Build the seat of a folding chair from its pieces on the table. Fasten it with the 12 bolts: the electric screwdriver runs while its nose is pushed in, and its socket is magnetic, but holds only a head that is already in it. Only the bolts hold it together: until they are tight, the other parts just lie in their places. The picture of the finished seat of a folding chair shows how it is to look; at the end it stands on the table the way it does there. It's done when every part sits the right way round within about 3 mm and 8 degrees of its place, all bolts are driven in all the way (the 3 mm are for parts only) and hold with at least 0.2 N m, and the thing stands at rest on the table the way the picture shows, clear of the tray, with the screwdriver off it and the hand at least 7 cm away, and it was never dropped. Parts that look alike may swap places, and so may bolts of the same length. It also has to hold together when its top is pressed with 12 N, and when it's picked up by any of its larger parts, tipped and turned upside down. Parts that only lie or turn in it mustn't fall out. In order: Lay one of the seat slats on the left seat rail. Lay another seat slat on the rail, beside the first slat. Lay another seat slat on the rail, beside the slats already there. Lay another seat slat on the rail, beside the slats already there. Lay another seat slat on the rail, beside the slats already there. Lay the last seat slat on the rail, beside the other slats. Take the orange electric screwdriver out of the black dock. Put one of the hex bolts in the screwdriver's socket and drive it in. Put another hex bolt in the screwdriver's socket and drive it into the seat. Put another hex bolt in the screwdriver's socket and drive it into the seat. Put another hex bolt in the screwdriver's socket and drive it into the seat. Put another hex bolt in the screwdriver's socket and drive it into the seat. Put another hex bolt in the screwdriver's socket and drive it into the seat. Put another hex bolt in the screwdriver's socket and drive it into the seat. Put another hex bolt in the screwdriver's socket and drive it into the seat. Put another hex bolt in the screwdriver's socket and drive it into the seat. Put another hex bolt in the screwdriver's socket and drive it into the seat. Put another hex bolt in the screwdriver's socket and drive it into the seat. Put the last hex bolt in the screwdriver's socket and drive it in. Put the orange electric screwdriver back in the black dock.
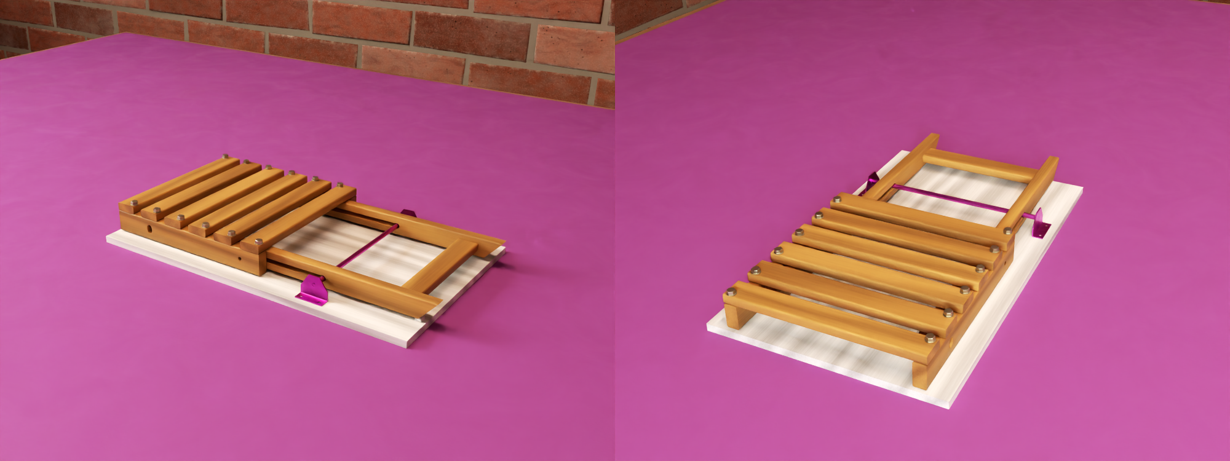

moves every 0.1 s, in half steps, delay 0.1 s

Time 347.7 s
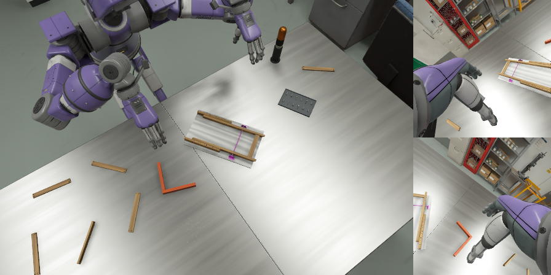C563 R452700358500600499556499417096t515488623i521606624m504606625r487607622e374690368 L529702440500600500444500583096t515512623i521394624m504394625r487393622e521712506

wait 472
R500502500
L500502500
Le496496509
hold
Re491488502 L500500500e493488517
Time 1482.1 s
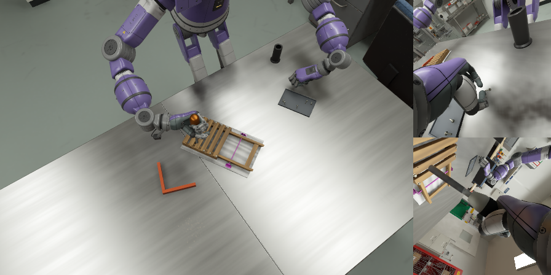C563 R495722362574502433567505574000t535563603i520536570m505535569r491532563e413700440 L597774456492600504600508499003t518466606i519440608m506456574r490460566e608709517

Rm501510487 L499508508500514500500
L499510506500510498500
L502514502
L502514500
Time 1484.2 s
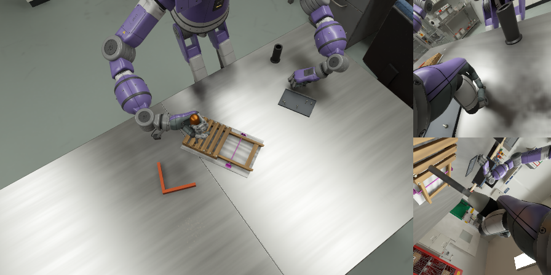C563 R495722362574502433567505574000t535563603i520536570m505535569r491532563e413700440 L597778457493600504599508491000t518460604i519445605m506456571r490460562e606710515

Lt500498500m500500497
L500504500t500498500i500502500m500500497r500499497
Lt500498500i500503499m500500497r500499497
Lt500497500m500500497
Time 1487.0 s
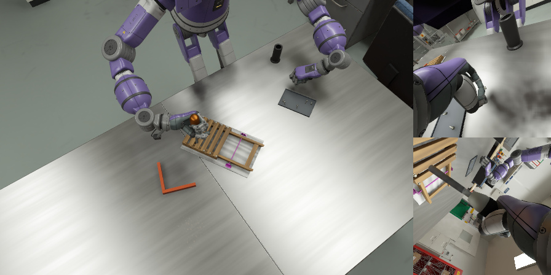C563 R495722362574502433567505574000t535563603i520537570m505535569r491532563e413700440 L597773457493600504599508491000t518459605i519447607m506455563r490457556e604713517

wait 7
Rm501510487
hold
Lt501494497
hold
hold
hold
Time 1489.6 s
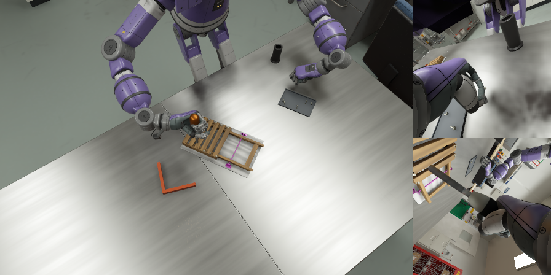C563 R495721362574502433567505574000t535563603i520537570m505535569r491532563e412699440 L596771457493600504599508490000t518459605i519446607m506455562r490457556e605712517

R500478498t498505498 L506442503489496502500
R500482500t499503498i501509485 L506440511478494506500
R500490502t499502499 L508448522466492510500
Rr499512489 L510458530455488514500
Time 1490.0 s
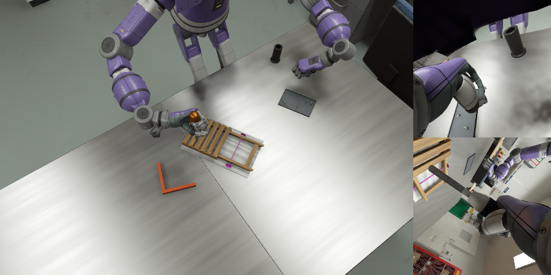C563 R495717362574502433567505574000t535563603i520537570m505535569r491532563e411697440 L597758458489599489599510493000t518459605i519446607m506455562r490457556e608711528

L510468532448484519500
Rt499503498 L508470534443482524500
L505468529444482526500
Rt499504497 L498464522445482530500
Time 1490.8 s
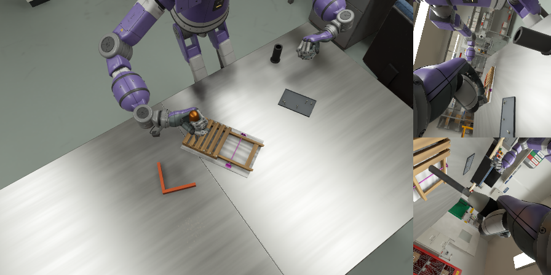C563 R495717362574502433567505574000t535564602i520536570m506535569r491532563e411697440 L596740464467562429589546499000t518459605i519447607m506455562r490457556e598716557

Rt499503498 L463426458501490547500
Rt499502499m500510487 L453424446516492544500
R502498500 L445426435527494540500
R504498501502500500500t499502499 L440432428538494534500
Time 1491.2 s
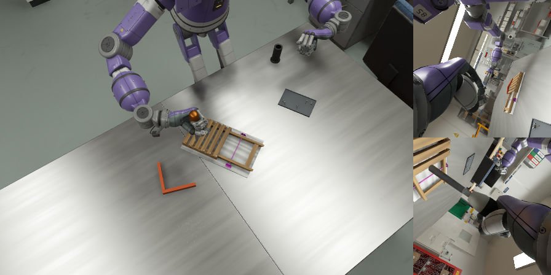C563 R495717362574502433567505574000t535563603i520536570m506535569r491532563e411697440 L587725455454553429570571508000t518459605i519447607m506455562r490457556e598718552

R507496503502500498500 L442440422547494529500e536484450
R515492509505498495500 L442448418552492526500i500504498
R526486515506498491500m499510487 L442458418556490525500
R535484519509498487500 L442470422557486523500
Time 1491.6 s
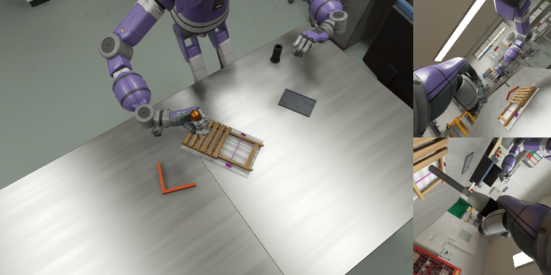C563 R498715364575501434566500575000t535563603i520536570m506535569r491532563e412699440 L573713437444566450552575541000t518459605i519447607m506455562r490457556e606714540

R543482522511496486500i501509486r499512491 L443480424559484521500
R548482527511496486500 L445488426559482519500
R550482528509496485500 L450498431557478519500e522460425
R552482528511496484500 L455508435557474519500
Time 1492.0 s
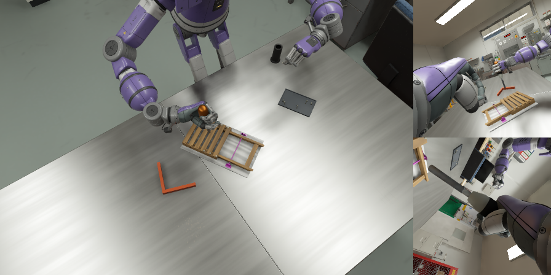C563 R506712368576498435564490576000t535563603i520536570m505535569r491532563e415703441 L562710425439574471538560571000t518459605i519447607m506455562r490457556e611707524

R548480525511496484500 L463520440555472521500
R548486525511496484500t499503499 L464534442553468522500
R550488526511496484500 L467548449548464523500i501504498
R550492526511496484500t498504498m500510487 L475556459544462525500
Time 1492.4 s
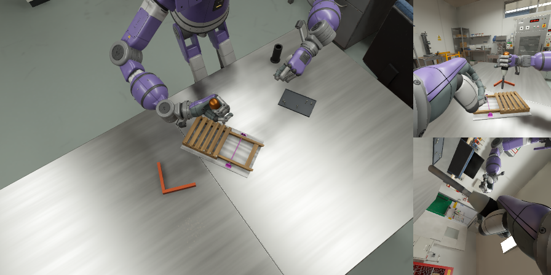C563 R517709373577493437560476576000t535563603i520536570m505535569r491532563e420709441 L554715413432572487514531594000t518459605i519447607m506455562r490457556e610704512

R550492526511496484500 L481570470538460527500
R552494528512496482500 L486584479531456530500
R550496526512496482500t499503498 L487596491523454531500
R550500526511496484500t500502499 L491604502516454534500
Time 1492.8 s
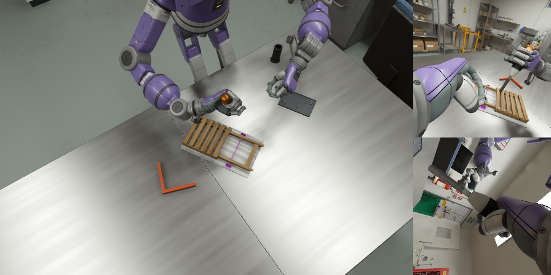C563 R528707379578487438554463576000t535563603i520537570m505535569r491532563e428717443 L549729408422560483483506598000t518458606i519447607m506455562r490457556e604712512

R548502525509498485500 L496600511509458530500
R548506525509498485500r499512490 L499588514501466525500
R542512524508498489500t499503498 L501564515499476518500
R537518521505498493500 L502540509498484512500
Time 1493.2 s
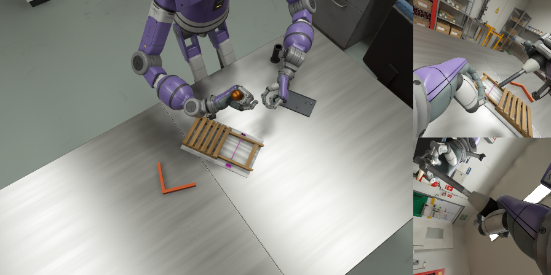C563 R539709384577482439547452574000t535563603i520536570m505535569r491532563e437724446 L548748409418544463456494590000t518458606i519447607m506455562r490457556e594723522

R527522517503498496500t498504498 L501520504499492506500
R520524512502498498500t498504498m501510487
R513520507
R507514505t499503498
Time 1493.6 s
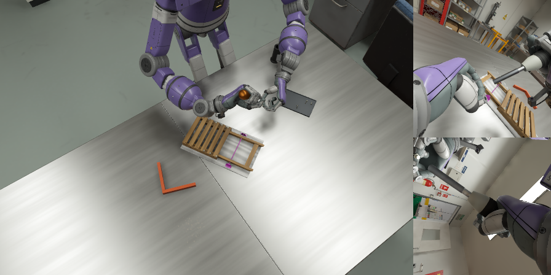C563 R543713387577481439546450574000t535563603i520536570m506535569r491532563e441727448 L549751410418541460453493588000t518458606i519447607m506455562r490457556e592725524

R503506505t499502499
hold
R502500502
Rm500510487
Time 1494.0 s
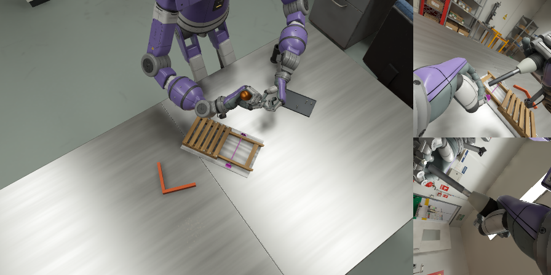C563 R544714388577481439546450574000t535563603i520536570m506535569r491532563e442727448 L549751410418542460453493588000t518458606i519447607m506455562r490457556e592725524

Lt501494496
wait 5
Rm499510487 Li500504499
Rr498512490
hold
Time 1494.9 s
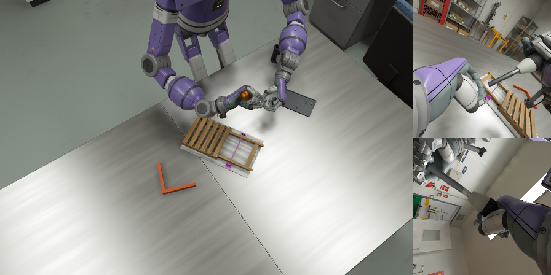C563 R544714388577481439546450574000t535563603i520536570m505535569r491532563e442727448 L549751410418542460453493588000t518459606i519447607m506455562r490457556e592725524

hold
Rt499503498
Rt499504498r499512490
Rm500510487
Rt499504497
Rt499505497
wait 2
R503498505498496502500t498505497
R508496510491492502500m501510487r499512490
R508498510493492503500t498506496
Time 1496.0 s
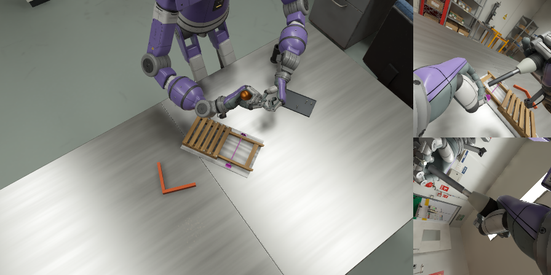C563 R544714389578480441544451575000t535564603i520537570m505535569r491532563e442727447 L549751410418542460453493588000t518459606i519447607m506455562r490457556e592725524

R505502505t499505497
R504504503t499502499
R504506501502502502500
R500506498505510505500
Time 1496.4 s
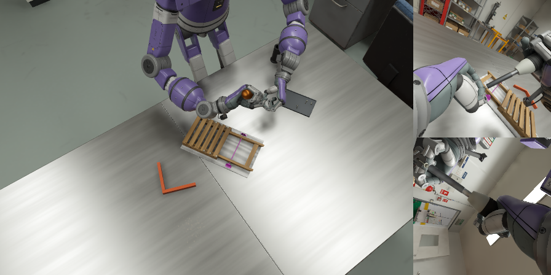C563 R546715390580480444543454578000t535564603i520537570m506535569r491532563e442727446 L549751410418542460453493588000t518459606i519447607m506455562r490457556e592725524

R497506495511518508500m500510487
R497504495
R500502500502502502500t499503498
R503500505493488497500t499504498
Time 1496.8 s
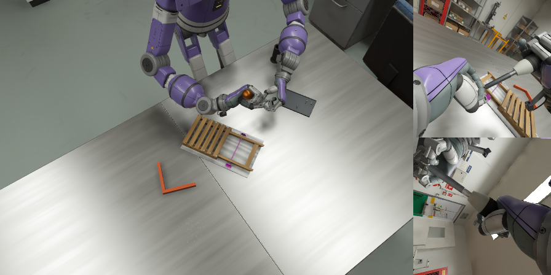C563 R545716389576485436551452572000t535563603i520536570m506535569r491532563e441727449 L549751410418542460453493588000t518459606i519447607m506455562r490457556e592725524

R506496509487476491500
R506494511488474490500t499503498 L500498500
R506492511489478492500
R505496505496492499500
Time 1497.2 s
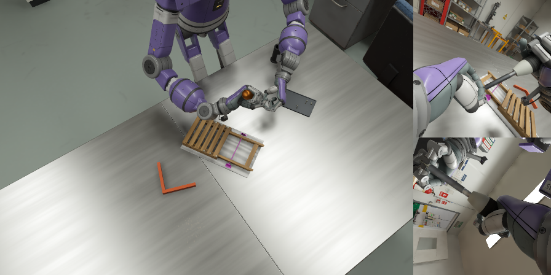C563 R547715392584475452535456583000t535563603i520536570m506535569r491532563e445726444 L549751410418542460453493588000t518459606i519447607m506455562r490457556e592725524

R503500496505508505500
R498504489513522509500t499504498m499510487
R494506489517530509500
R494506491515524507500
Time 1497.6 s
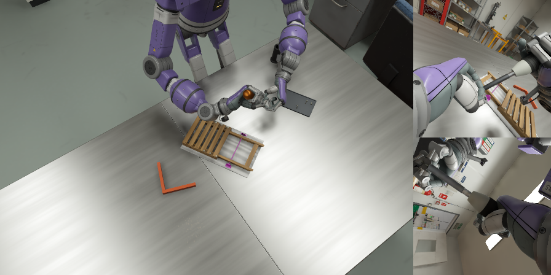C563 R546716390580480443544454578000t535564603i520536570m505535569r491532563e442727447 L549750410418542460453493588000t518459606i519447608m506455562r490457556e592725524

R494506497507514503500t498505497
R502500502498496498500
R507498507491484494500
R507496505493484495500t499506497m500510487
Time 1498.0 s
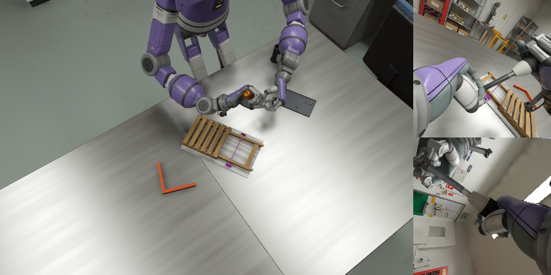C563 R546716390577483439548453574000t535564603i520536570m505535569r491532563e442727448 L549751410418542460453493588000t518459606i519447608m506455562r490457556e592725524

hold
hold
R500500502500500500500t498506496
hold
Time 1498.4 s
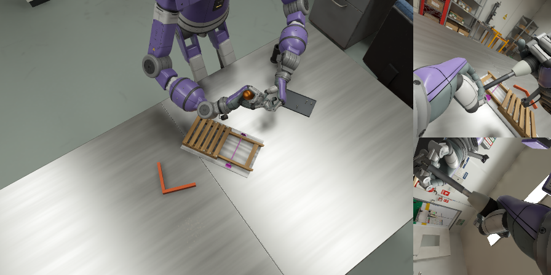C563 R546716390580480444543454578000t535564603i520537570m505535569r491532563e443727446 L549751410418542460453493588000t518459606i519447607m506455562r490457556e592725524

Rr500512490
Rt498507496
hold
Rt498507495r499512490
Rm501510487
hold
Ri502509486
Lt502493495
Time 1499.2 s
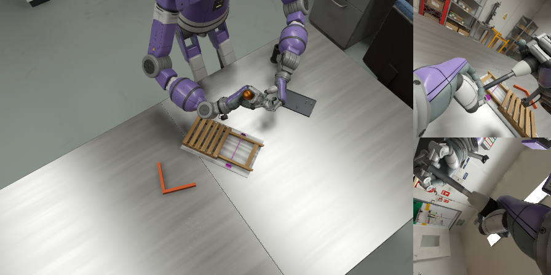C563 R546716390580480444543454578000t535565602i520537570m506535569r491532563e443727446 L549751410418542460453493588000t518459606i519447607m506455562r490457556e592725524

Rt498505497
Rt499502499
Rt500501500m500510487
hold
Rt499502499
Rr498512490
hold
Rm499510487
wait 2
Ri501509486
hold
Rt499503498
Rt499504498m500510487r499512490
hold
Rt498504498
Rt498505497 Li501503499
hold
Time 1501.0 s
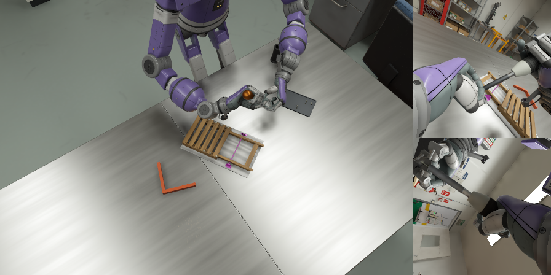C563 R546716390580480444543454578000t535564603i520537570m505535569r491532563e443727446 L549751410418542460453493588000t518459606i520447607m506455562r490457556e592725524

hold
Rt498505497m501510487
Rt498506496
Rr500512490
hold
hold
Rt498506496
hold
Ri502509486m500510487
Rr499512490
Rt499504498
Rt500502499
Rt500501500
hold
Rr498512490
Rm499510487
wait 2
Ri501509486
Rt498503498
Rt498504498
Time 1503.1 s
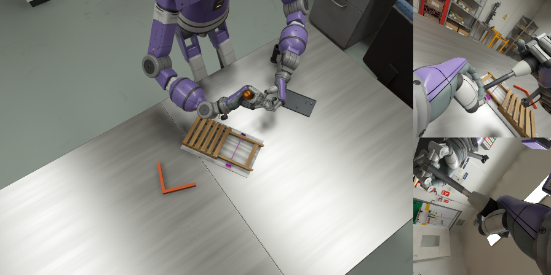C563 R546716390580480444543454578000t535563603i520536570m505535569r490532563e443727446 L549751410418542460453493588000t518459606i520447607m506455562r490457556e592725524

Rt498504497m500510487
Rt498505497
hold
hold
Rt499505497r499512490
hold
Rm501510487
Rt498506497
hold
Rr500512490
Rt498506496i502509486
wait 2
Rt499502498
Rt500501499m500510487
Li500504498
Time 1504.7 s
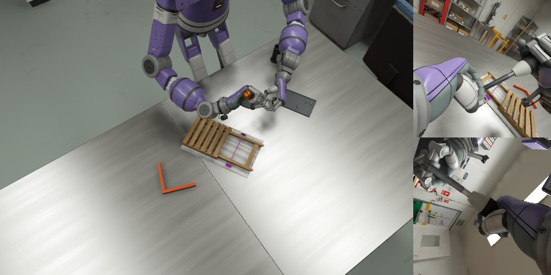C563 R546716390580480444543454578000t535563602i520536570m506535569r491532563e443727446 L549751410418542460453493588000t518459606i519447607m506455562r490457556e592725524

Rr499512490
Lt503494496
hold
Li501503499
Rm499510487r498512490
Ri501509486
hold
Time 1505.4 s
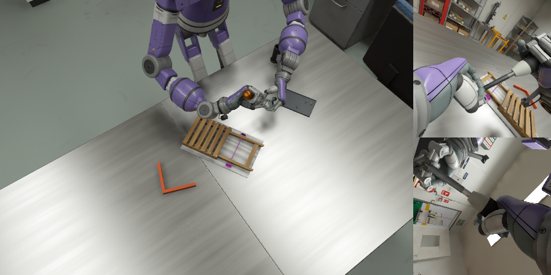C563 R546716390580480444543454578000t535563603i520536570m505535569r491532563e443727446 L549751410418542460453493588000t518459606i520447607m506455562r490457556e592725524

Rt499503499
hold
Rt498504499
Rt498504498
Rm500510487
Rt498505497
hold
Rt498506496
Rr499512491 Li500504498
Rm501510487 L498500500t502494496i500503498
Lt501497498i500501499
Rt498506496 Lt500501500i501500500
L500498500i500499500
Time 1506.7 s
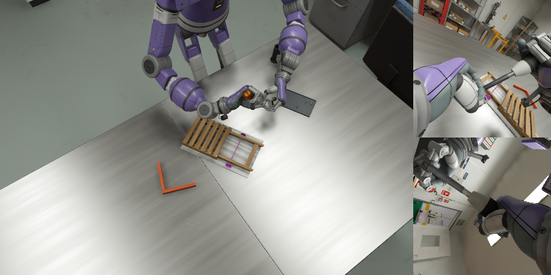C563 R546716390580480444543454578000t534564602i520537570m506535569r491532564e443727446 L549751410418542460453493588000t518459606i519446607m506455562r490457556e592725524

Rr500512490 L502498502
R500496500t499506496 L507494503t500501500i500499500
R496490497 L513492507500500498500t500502500i500499500
R485484491497502504500t499502499r499512490 L509492506501502494500t501507501i500494500m500501502r500501502
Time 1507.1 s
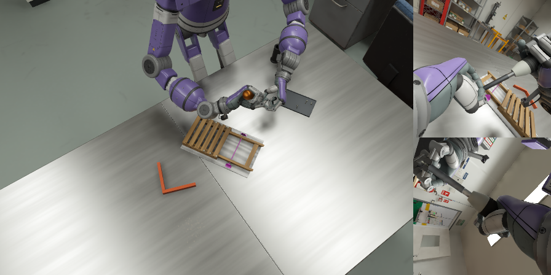C563 R546716390580480444543454578000t535565602i520537570m506535569r491532563e443727446 L549750410418542460453493588000t518460606i519445607m506455562r490457556e593724524

R472482487493504507500t499502499m500510487 L502494502504504491500t500506500i499494500m500502507r500501505
R451484480487506516500 L487496495505506483500t500504500m500502507r500503506
R430484474479508525500 L471502490506508477500m500501507r500502506
R411490465474510532500t499504498 L456508484508512471500m500500505r500501505
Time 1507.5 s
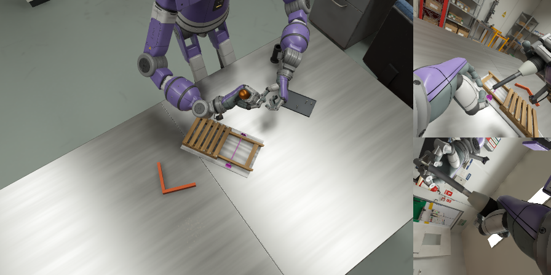C563 R539713387580482443549463579000t535564603i520537570m506535569r491532563e432721444 L549749410421550464456495590003t518466606i519440607m506457569r490460561e592725522

R400500457469512537500 L450510476510512469500
R395510454466514540500m499510487 L444512473510512467500
R396518458465514542500t498505497r498512490 L440514472510512467500t500500501m500500501r500500501e471500438
R405526464469512537500 L444518475510514467500
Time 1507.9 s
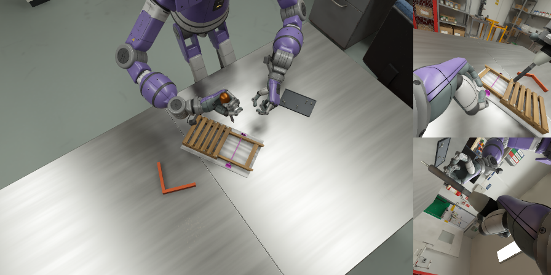C563 R518714379578490439561496579000t535564603i520537570m505535569r491532563e415706443 L538752406432568474463498593003t518466606i518439607m506457573r490460565e586726511

R415534464471512533500i502509486 L448522476508512467500
R431540469478510528500t498505497 L448526476508512469500
R451544480484508521500 L447530478508512469500
R473542491491504513500t499502499 L455524481507510473500
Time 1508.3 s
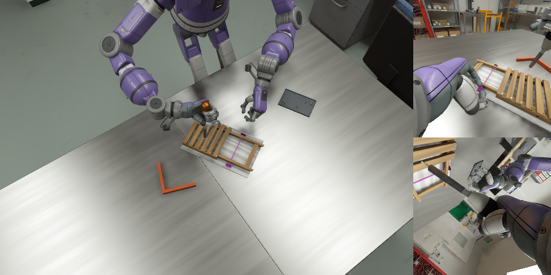C563 R501721372575495435564525572000t535564603i520537570m505535569r491532563e409699445 L528758401447583484471500596003t518466607i518439607m506457574r490460566e579724499

R490538498 L460518484506508479500
R500524498500502502500t500502499m500510487r499512490 L474512487505506487500
R502516498 L487506491503502493500
R500506498 L496502497501500496500
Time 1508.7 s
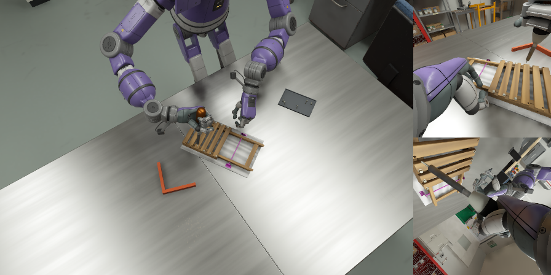C563 R499728371575495434565529570000t535563603i520537570m505535569r491532563e410702446 L521762398458590490477500597003t518466607i518439607m506457574r490460566e573723493

hold
R500500500
L500500500
Ri501509486
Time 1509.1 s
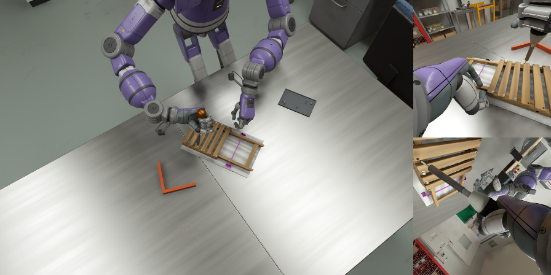C563 R499729371574495433565529570000t536563603i520537570m505535569r491532563e411702446 L521762398459591490477500597003t518466607i518439607m506457574r490460566e573723493

R500498500
hold
Rm501510487
Rt498503498
Rt498504498
hold
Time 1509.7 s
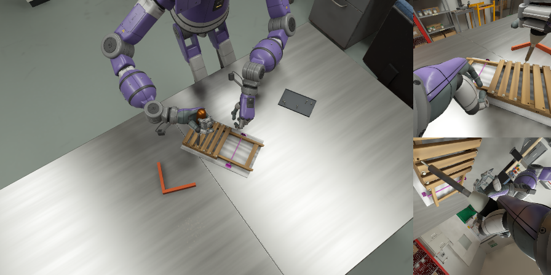C563 R499729371574495433565529570000t535563603i520537570m506535569r491532563e411702446 L521762398459591490477500597003t518466607i518439607m506457574r490460566e573723493

Rt498504497
Rt498505497m500510487
hold
Rt499503499
Rt500502499
R500500498502500502500
R503502496
R503506496t499503498
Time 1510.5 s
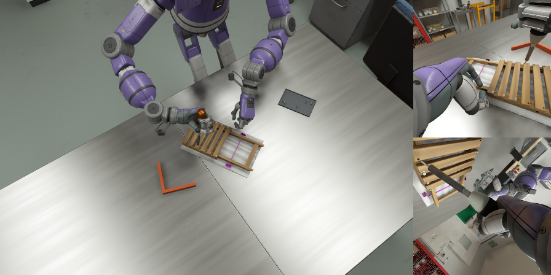C563 R500729370574496433565529570000t536563603i520537570m506535569r491532563e411702445 L521762398459591490476500597003t518466607i518439607m506457574r490460566e573723493

R500508498t498503498m499510487
R500506498t498504498
R500504500t498504498
hold
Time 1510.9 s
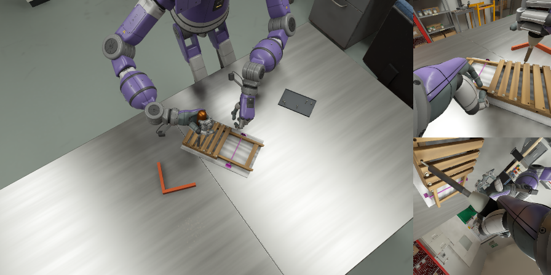C563 R500731370574496433565529570000t535564603i520537570m505535569r491532563e412703445 L521762398459591490476500597003t518466607i518439607m506457574r490460566e573723493

R500502502t498505497
R502502502
hold
R499498496506500499500t498505497m500510487
